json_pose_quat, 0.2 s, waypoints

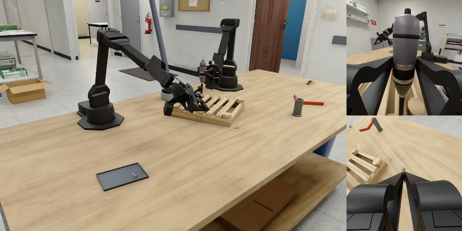R 529 -240 145, 28 73 -63, 81 -53 -25, 2. L 162 110 174, 29 -95 9, -96 -29 1, 35. Camera 1199 -961 512, -71 59 -37, 64 77 0
{"right": {"position": [0.529, -0.240, 0.145], "rotation": [0.297, -0.817, -0.382, -0.313], "gripper": 0.002}, "left": {"position": [0.162, 0.110, 0.174], "rotation": [0.442, 0.542, -0.402, 0.591], "gripper": 0.035}}

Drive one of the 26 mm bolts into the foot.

{"right": {"position": [0.525, -0.202, 0.161], "rotation": [0.324, -0.777, -0.399, -0.363], "gripper": 0.000}, "left": {"position": [0.168, 0.112, 0.176], "rotation": [0.454, 0.556, -0.382, 0.582], "gripper": 0.025}}
